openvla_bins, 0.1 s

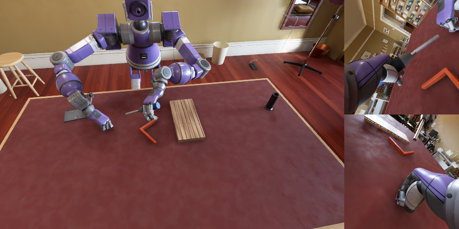R -378 79 1007, -2 69 73, 91 31 -27, 0, tips 18 40 105, 20 54 105, 6 44 64, -10 42 57. L -91 14 867, 17 95 27, 62 -31 72, 0, tips 19 -67 115, 22 -74 125, 5 -43 121, -13 -61 121. Base. Camera 789, 2 -68 -73

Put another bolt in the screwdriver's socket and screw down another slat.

128 126 126 128 128 128 0 128 128 128 128 128 128 128 128 128 128 128 128 128 128 128 128 128 128 0 128 128 128 128 128 128 128 128 128 128 128 128 128 128 128
